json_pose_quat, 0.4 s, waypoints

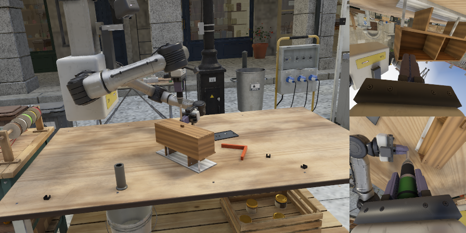R 416 111 310, 0 0 -100, -28 -96 0, 33. L 423 121 121, -56 -81 -18, 82 -57 0, 1. Base. Camera 434 -1362 629, -3 95 -30, 100 2 -6
{"right": {"position": [0.416, 0.111, 0.310], "rotation": [0.001, -0.990, 0.144, -0.001], "gripper": 0.033}, "left": {"position": [0.423, 0.121, 0.121], "rotation": [0.296, 0.682, 0.354, -0.567], "gripper": 0.001}, "base": [0.000, 0.000, 0.000]}

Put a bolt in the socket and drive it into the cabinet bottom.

{"right": {"position": [0.416, 0.111, 0.311], "gripper": 0.001}, "left": {"position": [0.424, 0.122, 0.121], "rotation": [0.295, 0.682, 0.355, -0.567], "gripper": 0.010}}
